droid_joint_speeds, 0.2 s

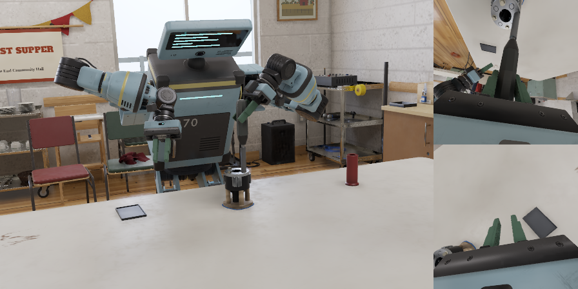R joints 149 44 -120 130 -119 81 114, 511 -235 937, 58 -24 -78, -40 -91 -2, 23. L joints 108 23 -52 87 -84 81 -27, 567 6 1048, 5 -71 -70, 100 6 1, 32. Torso joints 360. Base. Camera 1865 -479 1247, -94 29 -20, 31 95 -5

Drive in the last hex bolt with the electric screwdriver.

[0.00, 0.00, 0.00, 0.00, 0.00, 0.00, 0.00, 0.79, 0.00, -0.01, 0.00, 0.00, -0.01, -0.01, 0.00, 1.00, 0.000, 0.000, 0.000, 0.00]
